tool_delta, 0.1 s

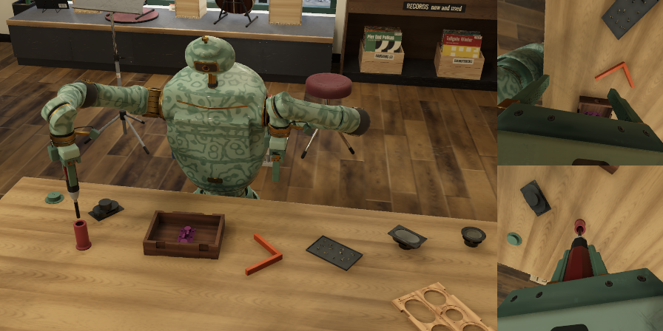R -512 840 1370, -1 100 0, 56 0 -83, 31. L 100 867 1486, 0 100 0, -16 0 -99, 110. Base. Camera 1089, 0 50 87, 100 -1 0

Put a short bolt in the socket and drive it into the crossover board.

R500501492500500500469 L500500500 B500500500
